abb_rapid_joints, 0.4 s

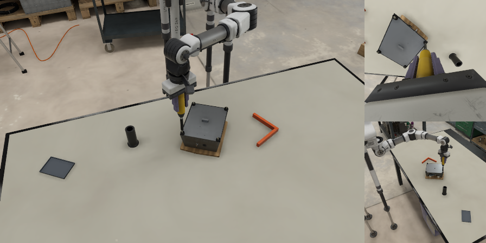R joints -3 101 90 68 80 95 94, 776 -327 240, 0 1 -100, 34 -94 0, 30. Torso joints 639. Base. Camera 1526 -526 954, -67 18 -72, 30 95 -4
MoveAbsJ [-3.0,101.3,90.1,68.0,79.9,94.6,94.5], vmax, fine, tool0;
g_MoveTo 30.2;
Set_torso [639.4];
Set_base [0.0,0.0,0.0];

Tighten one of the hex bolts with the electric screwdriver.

MoveAbsJ [-3.0,101.1,90.2,68.0,80.1,94.4,94.6], vmax, fine, tool0;
g_MoveTo 20.2;
Set_base [0.0,-0.1,0.0];
